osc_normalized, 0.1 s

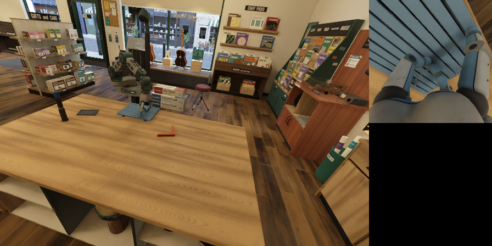R 421 370 44, 0 0 -100, -2 100 0, 2, tips 0 -11 156, 104 0 152, 0 11 156, -104 0 152. Base. Camera 1581 959 695, -84 -16 -51, -24 96 10

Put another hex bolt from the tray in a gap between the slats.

[0.000, 0.000, 0.000, 0.000, 0.000, 0.000, 0.84, 0.000, -0.026, 0.005, 0.039, 0.000, -0.034, 0.000, 0.028, 0.009, -0.026, 0.000, -0.019, 0.000, 0.000, 0.000]
